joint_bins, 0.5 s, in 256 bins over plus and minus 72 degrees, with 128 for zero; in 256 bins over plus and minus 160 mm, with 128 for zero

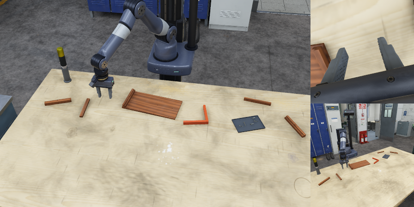R joints 28 50 67 0 63 -28, 539 -256 75, 0 1 -100, -1 -100 -1, 51. Torso joints 430. Base. Camera 1842 306 1256, -73 -16 -67, -19 98 -2

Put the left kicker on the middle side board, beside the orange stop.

136 148 87 127 149 111 129 128 128 128 128
